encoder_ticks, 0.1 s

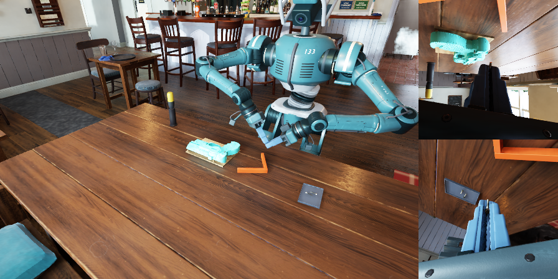R joints 85 30 -100 101 -83 45 113, 437 27 913, 1 59 -81, -74 -54 -40, 7. L joints 46 50 -68 116 -110 37 -24, 436 47 897, 31 -74 -60, 95 25 18, 2. Torso joints 397. Base. Camera 1279 373 1443, -69 -52 -51, -59 80 -3
3013,2393,911,3200,1109,2555,3331,7,2575,2615,1279,3368,791,2474,1773,2,397,0,0,2048

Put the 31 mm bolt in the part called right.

3013,2392,911,3198,1109,2556,3331,0,2575,2615,1279,3368,792,2474,1773,0,397,0,0,2048
